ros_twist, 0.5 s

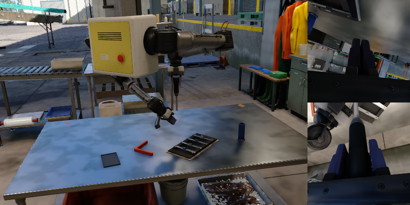R 375 -58 385, -21 -14 -97, 57 -82 0, 34. L 358 -39 140, 59 -36 -73, 29 93 -22, 2. Base. Camera -1052 -995 819, 75 59 -31, 60 -80 -5

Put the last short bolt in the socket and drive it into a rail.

right_twist: {linear: {x: 0.000, y: 0.000, z: 0.000}, angular: {x: 0.00, y: 0.00, z: 0.00}}
right_gripper: {position: 0.000}
left_twist: {linear: {x: -0.026, y: -0.004, z: 0.028}, angular: {x: -0.06, y: -0.67, z: -0.18}}
left_gripper: {position: 0.003}
cmd_vel: {linear: {x: 0.000, y: 0.000}, angular: {z: 0.000}}
